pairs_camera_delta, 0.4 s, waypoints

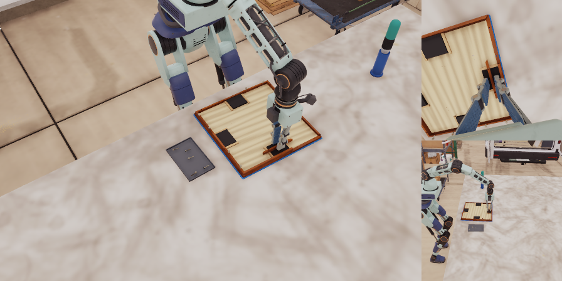R 215 2 1349, 1 63 78, 51 67 -55, 16. Base. Camera 1099, -1 -63 -78

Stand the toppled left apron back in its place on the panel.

position x=+0 y=+6 z=+8 rotation rx=+0.0 ry=-0.2 rz=-0.2 grip=-4 | base forward=+0 left=+0 turn_left=+0.0
